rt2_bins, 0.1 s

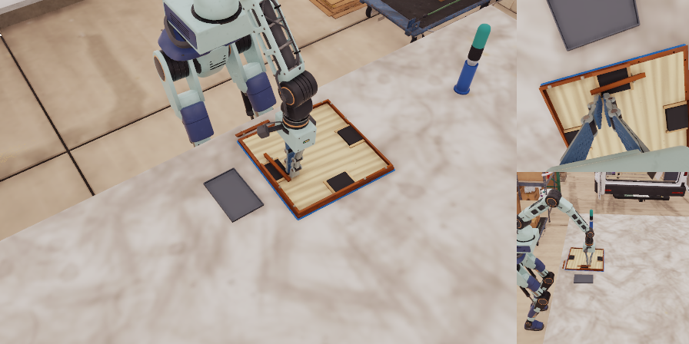R 533 -84 35, -1 0 -100, -100 6 1, 6. Base. Camera 1214 -636 1099, -53 34 -78, 56 83 -1

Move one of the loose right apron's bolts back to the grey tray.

0 128 130 128 128 128 128 255 128 128 128
